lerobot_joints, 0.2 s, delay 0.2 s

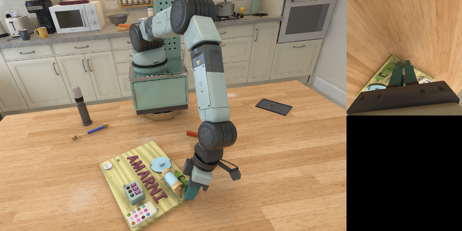R joints -23 67 -14 79 -8 40 128, 543 39 34, -1 -33 -94, 97 -23 7, 12. Camera 945 -31 575, -84 8 -54, 13 99 -7
{"j1.pos": -23.1, "j2.pos": 67.4, "j3.pos": -13.9, "j4.pos": 79.5, "j5.pos": -8.1, "j6.pos": 40.3, "j7.pos": 127.6, "grip.pos": 13}

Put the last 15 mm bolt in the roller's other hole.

{"j1.pos": -24.2, "j2.pos": 64.7, "j3.pos": -12.4, "j4.pos": 82.3, "j5.pos": -9.7, "j6.pos": 39.6, "j7.pos": 123.8, "grip.pos": 13}
